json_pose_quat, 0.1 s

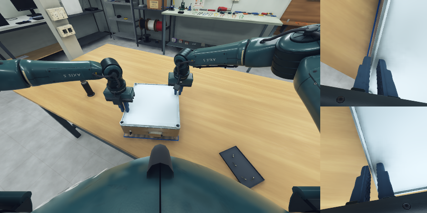R 585 -96 119, 18 -2 -98, 8 100 0, 12. L 465 166 117, 0 0 -100, -8 -100 0, 12. Base. Head 0 48. Camera 108 0 531, 67 0 -74, 0 -100 0
{"right": {"position": [0.585, -0.096, 0.119], "rotation": [0.092, 0.039, 0.995, -0.005], "gripper": 0.012}, "left": {"position": [0.465, 0.166, 0.117], "rotation": [0.000, -0.999, 0.039, -0.002], "gripper": 0.012}, "base": [0.000, 0.000, 0.000], "head": [0.000, 0.835]}

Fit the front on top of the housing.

{"right": {"position": [0.585, -0.096, 0.123], "rotation": [0.088, 0.039, 0.995, -0.005], "gripper": 0.016}, "left": {"position": [0.465, 0.166, 0.122], "rotation": [0.000, -0.999, 0.038, -0.001], "gripper": 0.016}}
